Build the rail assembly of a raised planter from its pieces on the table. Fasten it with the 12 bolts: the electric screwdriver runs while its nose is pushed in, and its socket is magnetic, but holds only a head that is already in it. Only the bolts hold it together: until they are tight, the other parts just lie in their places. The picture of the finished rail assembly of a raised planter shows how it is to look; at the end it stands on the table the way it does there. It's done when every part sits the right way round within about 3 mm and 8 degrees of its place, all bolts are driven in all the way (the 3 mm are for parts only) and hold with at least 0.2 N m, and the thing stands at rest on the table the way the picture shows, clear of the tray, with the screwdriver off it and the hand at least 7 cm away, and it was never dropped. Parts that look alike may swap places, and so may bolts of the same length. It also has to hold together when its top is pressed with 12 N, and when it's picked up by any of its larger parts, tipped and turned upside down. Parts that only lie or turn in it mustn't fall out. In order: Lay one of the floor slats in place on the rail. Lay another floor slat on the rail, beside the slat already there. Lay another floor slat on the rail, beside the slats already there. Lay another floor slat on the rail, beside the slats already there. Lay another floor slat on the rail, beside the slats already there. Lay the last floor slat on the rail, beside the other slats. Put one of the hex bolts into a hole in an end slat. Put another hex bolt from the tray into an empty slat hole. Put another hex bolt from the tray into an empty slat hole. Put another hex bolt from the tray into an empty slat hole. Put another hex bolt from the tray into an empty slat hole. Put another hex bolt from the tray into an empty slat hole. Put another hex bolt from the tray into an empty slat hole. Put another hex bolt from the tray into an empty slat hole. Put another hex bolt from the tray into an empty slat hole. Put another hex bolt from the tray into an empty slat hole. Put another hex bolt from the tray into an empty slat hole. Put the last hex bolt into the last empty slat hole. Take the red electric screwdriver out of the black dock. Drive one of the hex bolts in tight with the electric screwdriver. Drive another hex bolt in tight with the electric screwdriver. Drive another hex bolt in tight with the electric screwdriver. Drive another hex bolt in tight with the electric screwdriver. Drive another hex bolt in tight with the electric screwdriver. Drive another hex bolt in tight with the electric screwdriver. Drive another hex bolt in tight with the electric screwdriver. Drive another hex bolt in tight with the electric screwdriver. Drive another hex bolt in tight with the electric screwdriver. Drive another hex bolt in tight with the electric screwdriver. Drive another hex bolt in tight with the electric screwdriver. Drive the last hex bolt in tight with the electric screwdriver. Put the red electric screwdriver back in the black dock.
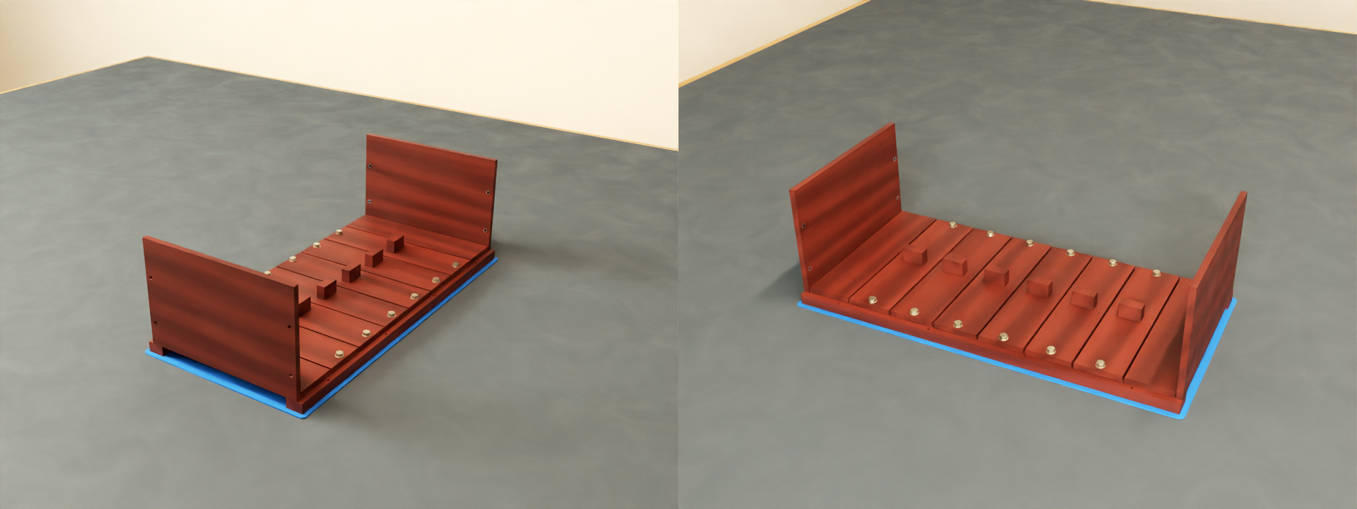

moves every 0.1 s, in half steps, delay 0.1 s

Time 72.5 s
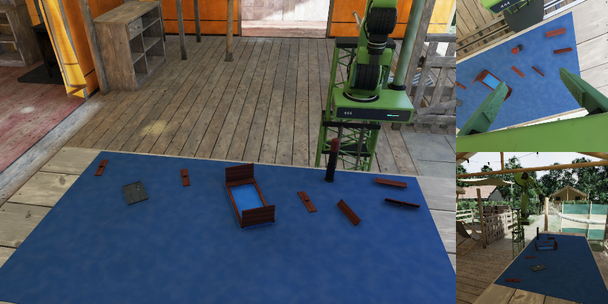C534 R635647578500600501596500471104e656496648

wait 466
R500498500
Re504510513
Re507520523
Re508526529
Re510530532
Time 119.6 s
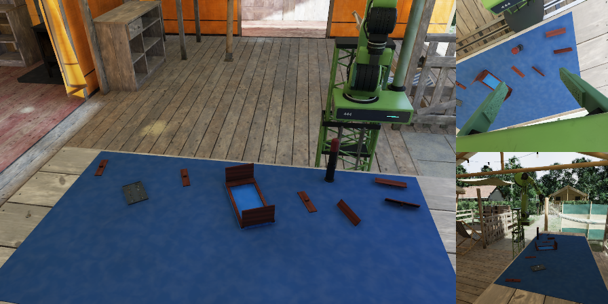C534 R635647578500600501596500471104e657499652

Re511534536
Re511538538
Re511540538
Re511542536
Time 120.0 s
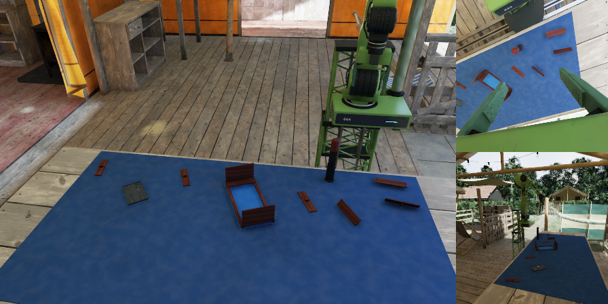C534 R635647578500600501596500471104e659507660

Re510540532
Re508536527
Re507532523
R500502500e506526517
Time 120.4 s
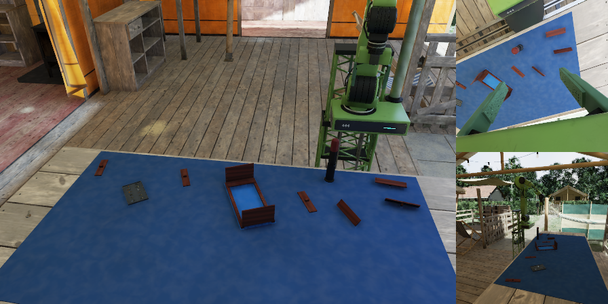C534 R635647578500600501596500471104e661515666

Re503520510
R500502500
hold
hold
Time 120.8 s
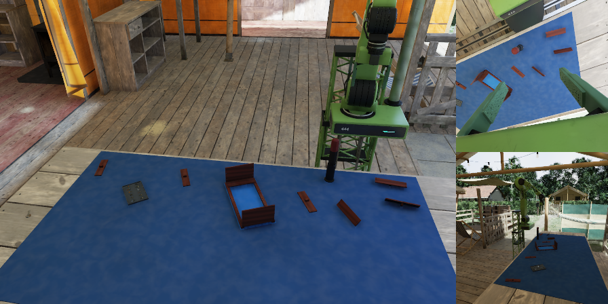C534 R635647578500600501596500471104e662518668

hold
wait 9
B500499501
B500494507
B500486515
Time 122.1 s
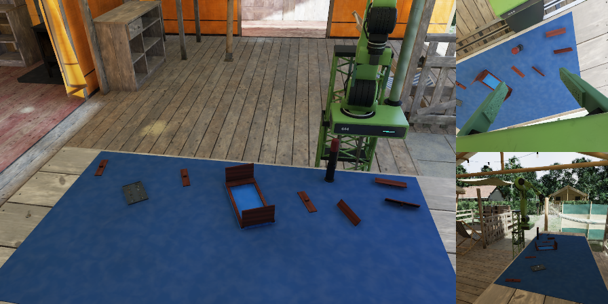C534 R635647578500600501596500472104e661518668

B500477524
B499468533
B498460541
B497453548
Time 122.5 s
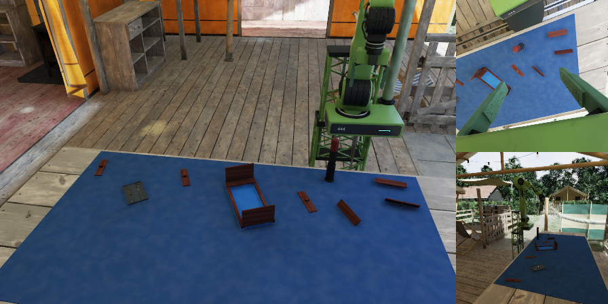C534 R632647578500600501598500481104e649518670

B495447554
B492442559
B488438563
B484436566
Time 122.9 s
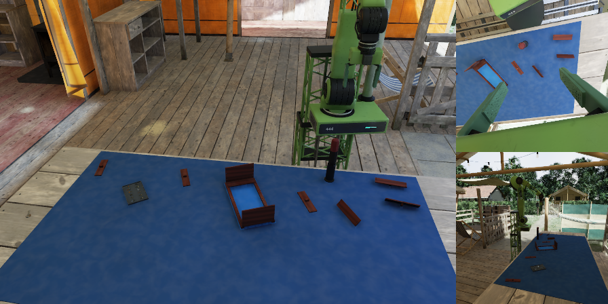C534 R624647580500600501600500499104e625518674

B481434568
B478434569
B474436568
B472440566
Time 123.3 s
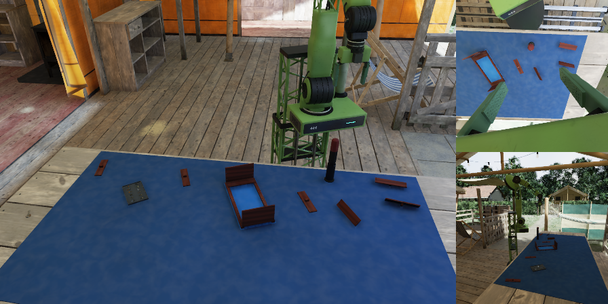C534 R616647587499600501599500517104e596518680

B471445563
B470451558
B471457553
B473463547
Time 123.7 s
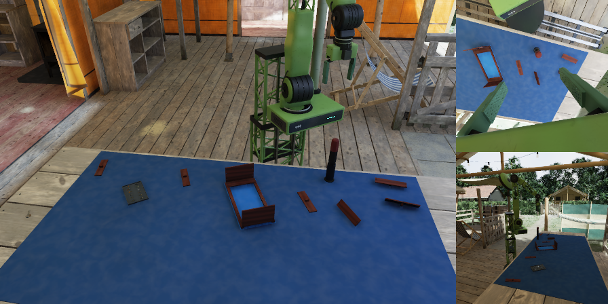C534 R607647597499600501594500535104e571518685

B476470540
B480476532
B485483523
B491490514
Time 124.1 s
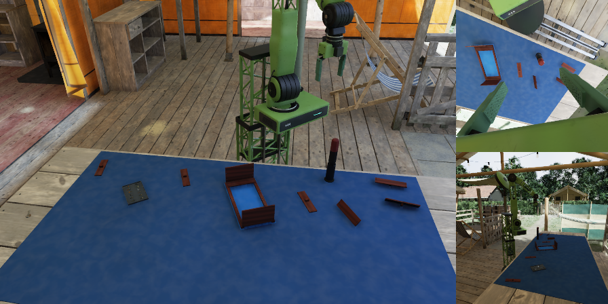C534 R601647604499600501589500546104e557518687

B496496506
hold
hold
hold
